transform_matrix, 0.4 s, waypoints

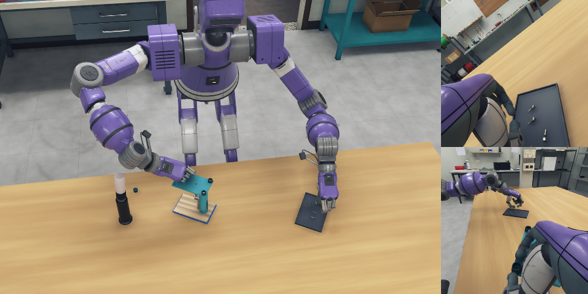R 445 -167 140, -45 31 -84, 52 85 3, 15, tips 17 26 106, 17 68 108, 7 44 73, -10 40 65. L 590 304 27, 16 -2 -99, -98 11 -16, 2, tips 18 -34 106, 19 -59 108, 7 -44 74, -10 -40 66. Base. Camera 1502 -246 1362, -68 13 -72, 17 99 3
right matrix: -0.723 0.524 -0.450 0.445 0.424 0.851 0.309 -0.167 0.545 0.033 -0.838 0.140; gripper: 0.015; thumb: 0.017 0.026 0.106; index: 0.017 0.068 0.108; middle: 0.007 0.044 0.073; ring: -0.010 0.040 0.065
left matrix: -0.107 -0.981 0.162 0.590 -0.994 0.105 -0.017 0.304 0.000 -0.163 -0.987 0.027; gripper: 0.002; thumb: 0.018 -0.034 0.106; index: 0.019 -0.059 0.108; middle: 0.007 -0.044 0.074; ring: -0.010 -0.040 0.066
base: 0.000 0.000 0.000

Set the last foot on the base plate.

right matrix: -0.726 0.524 -0.447 0.445 0.424 0.851 0.309 -0.167 0.542 0.035 -0.840 0.148; thumb: 0.017 0.025 0.106; middle: 0.007 0.044 0.074
left matrix: -0.108 -0.981 0.162 0.590 -0.994 0.107 -0.019 0.304 0.001 -0.163 -0.987 0.028; gripper: 0.003; thumb: 0.017 -0.035 0.107; index: 0.018 -0.060 0.108
